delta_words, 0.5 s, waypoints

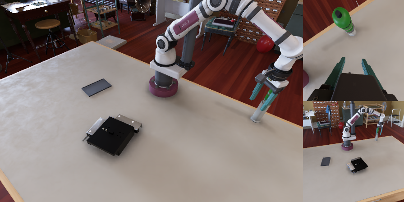R 438 481 510, 1 100 7, 32 6 -95, 50. Camera 652, 1 68 73, 100 -1 0

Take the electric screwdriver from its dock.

R right 32 up 5 away 25 tipnear 4 ccw 13
